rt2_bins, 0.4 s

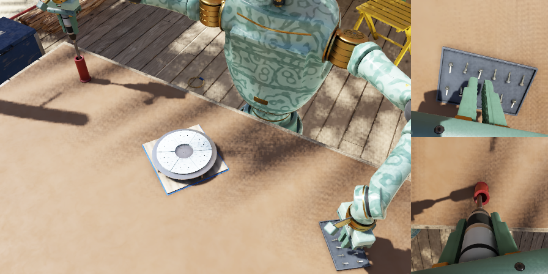R 384 -701 239, 1 0 -100, 26 -97 0, 33. L 579 444 42, -1 0 -100, -79 -61 1, 8. Base. Camera 1157 339 976, -57 -34 -75, -51 86 0

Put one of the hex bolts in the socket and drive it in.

0 135 181 144 128 129 121 202 128 128 124 128 128 128 234 128 128 128
